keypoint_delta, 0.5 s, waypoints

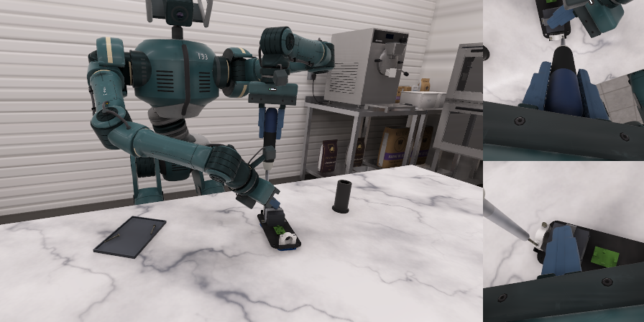R 95 313 630, 60 64 48, 62 0 -78, 0. L 76 140 665, -1 100 -1, -98 0 20, 31. Base. Camera 373, 1 31 95, 100 -4 0

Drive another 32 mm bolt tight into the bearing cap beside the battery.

R500500500 L500506500530499494471499506 B500500500
